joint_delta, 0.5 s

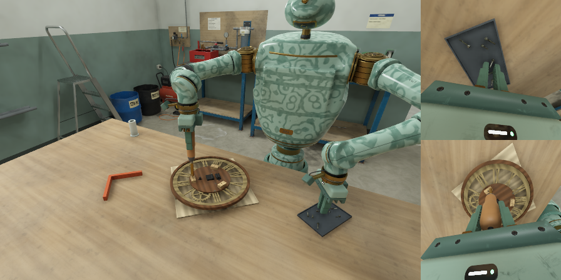R joints 89 41 -75 87 123 -120 -28, 554 -247 191, 0 0 -100, -92 -40 0, 35. L joints 93 42 -114 103 -124 75 -16, 459 208 23, 1 0 -100, -88 -48 -1, 12. Torso joints 287. Base. Camera 1099 160 578, -75 -45 -49, -51 86 -1

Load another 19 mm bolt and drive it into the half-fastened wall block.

R496500501499497503497490 L489497501489500491501500 B500500500
